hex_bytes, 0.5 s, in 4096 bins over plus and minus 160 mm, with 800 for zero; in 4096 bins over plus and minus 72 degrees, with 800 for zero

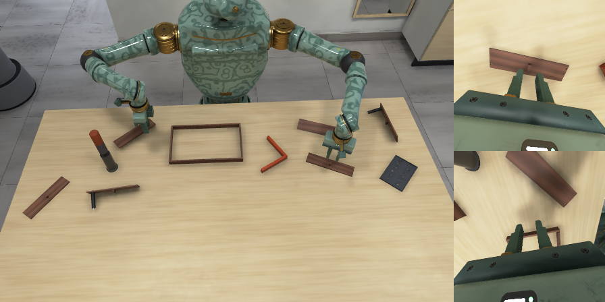R -343 1070 876, 0 100 0, -4 0 100, 26. L 412 1129 766, 1 100 0, -92 1 40, 26. Base. Camera 1190, -1 82 58, 100 1 0

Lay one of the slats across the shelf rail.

800800800800800800C2F7FB7F799B7F68097F2C32800800800
